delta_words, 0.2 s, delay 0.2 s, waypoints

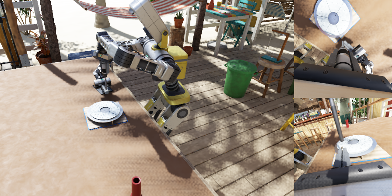R -237 793 1249, 41 12 -90, -91 0 -41, 2. L -234 629 1230, 0 100 0, -81 0 58, 33. Base. Camera 873, 2 55 83, 100 -4 0

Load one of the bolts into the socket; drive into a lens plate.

R right 0 tipleft 1 close 2 L right 2 down 8 away 8 close 10 B500500500
